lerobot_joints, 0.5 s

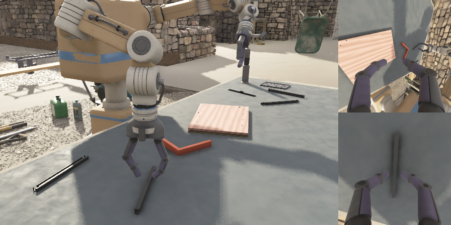R joints 105 53 -130 63 -66 20 88, 419 -539 805, 0 0 -100, 97 24 0, 27, tips 0 -22 146, 0 22 147. L joints 107 20 -105 60 -48 47 -119, 530 69 998, 1 -70 -71, 0 -71 70, 35, tips 0 26 146, 0 -26 146. Torso joints 435. Base. Camera 726 -1145 1196, -36 88 -33, 93 38 0
{"right_j1.pos": 105.1, "right_j2.pos": 53.1, "right_j3.pos": -129.6, "right_j4.pos": 63.2, "right_j5.pos": -66.4, "right_j6.pos": 19.6, "right_j7.pos": 88.1, "right_grip.pos": 22, "right_thumb_x.pos": 0.0, "right_thumb_y.pos": -22.2, "right_thumb_z.pos": 146.1, "right_index_x.pos": 0.0, "right_index_y.pos": 21.7, "right_index_z.pos": 146.8, "left_j1.pos": 107.4, "left_j2.pos": 19.7, "left_j3.pos": -104.9, "left_j4.pos": 60.0, "left_j5.pos": -48.2, "left_j6.pos": 46.8, "left_j7.pos": -118.7, "left_grip.pos": 28, "left_thumb_x.pos": 0.0, "left_thumb_y.pos": 26.5, "left_thumb_z.pos": 146.1, "left_index_x.pos": 0.0, "left_index_y.pos": -25.5, "left_index_z.pos": 146.4, "t1.pos": 435.2, "forward.pos": 0.0, "left.pos": 0.0, "turn_left.pos": 0.0}

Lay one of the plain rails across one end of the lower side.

{"right_j1.pos": 95.4, "right_j2.pos": 52.7, "right_j3.pos": -120.8, "right_j4.pos": 58.6, "right_j5.pos": -66.1, "right_j6.pos": 15.7, "right_j7.pos": 85.6, "right_grip.pos": 22, "right_thumb_x.pos": 0.0, "right_thumb_y.pos": -22.4, "right_thumb_z.pos": 145.5, "right_index_x.pos": 0.0, "right_index_y.pos": 21.8, "right_index_z.pos": 146.1, "left_j1.pos": 106.2, "left_j2.pos": 19.8, "left_j3.pos": -105.0, "left_j4.pos": 60.0, "left_j5.pos": -47.6, "left_j6.pos": 46.2, "left_j7.pos": -119.0, "left_grip.pos": 28, "left_thumb_x.pos": 0.0, "left_thumb_y.pos": 26.8, "left_thumb_z.pos": 145.5, "left_index_x.pos": 0.0, "left_index_y.pos": -25.5, "left_index_z.pos": 146.3, "t1.pos": 443.8, "forward.pos": 0.1, "left.pos": 0.1, "turn_left.pos": 0.0}
